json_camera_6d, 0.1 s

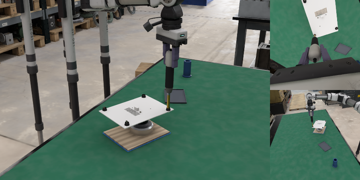R 123 -95 1184, 2 92 40, -54 -33 78, 35. Base. Camera 670, -1 -92 -40
{"arm": {"position": [0.123, -0.095, 1.184], "rotation": [-0.842, 0.227, -0.488, -0.538, -0.329, 0.776], "gripper": 0.035}, "base": [0.000, 0.000, 0.000]}

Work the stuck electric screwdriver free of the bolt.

{"arm": {"position": [0.119, -0.093, 1.182], "rotation": [-0.844, 0.233, -0.483, -0.535, -0.325, 0.780], "gripper": 0.025}, "base": [0.000, 0.000, 0.000]}
